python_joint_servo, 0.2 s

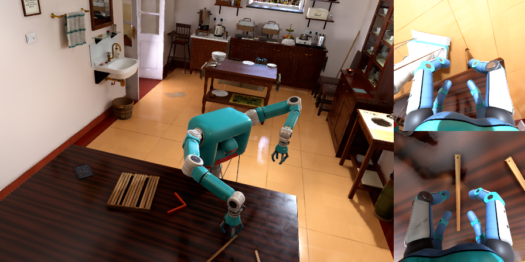R joints 85 61 -90 64 104 -77 55, 577 -410 868, 1 1 -100, 80 -60 0, 50, tips 0 -32 123, 32 0 123, 0 31 123, -31 0 124. L joints 112 79 -107 132 -78 67 123, 351 269 929, 1 0 -100, 56 83 0, 50, tips 0 32 124, 32 0 123, 0 -32 123, -32 0 123. Torso joints 382. Base. Camera 1258 -1312 2069, -65 58 -49, 62 78 8
right.servo_j([1.480, 1.069, -1.571, 1.114, 1.814, -1.339, 0.957])
right.gripper.move(0.050)
right.move_thumb(0.000, -0.032, 0.123)
right.move_index(0.032, 0.000, 0.123)
right.move_middle(0.000, 0.031, 0.123)
right.move_ring(-0.031, 0.000, 0.124)
left.servo_j([1.948, 1.373, -1.875, 2.299, -1.354, 1.177, 2.155])
left.gripper.move(0.050)
left.move_thumb(0.000, 0.032, 0.124)
left.move_index(0.032, 0.000, 0.123)
left.move_middle(0.000, -0.032, 0.123)
left.move_ring(-0.032, 0.000, 0.123)
torso.move(0.382)
base.move(0.000, 0.000, 0.000)

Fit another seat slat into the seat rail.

right.servo_j([1.434, 1.051, -1.571, 1.113, 1.796, -1.295, 0.963])
right.move_index(0.031, 0.000, 0.123)
right.move_ring(-0.032, 0.000, 0.124)
left.gripper.move(0.051)
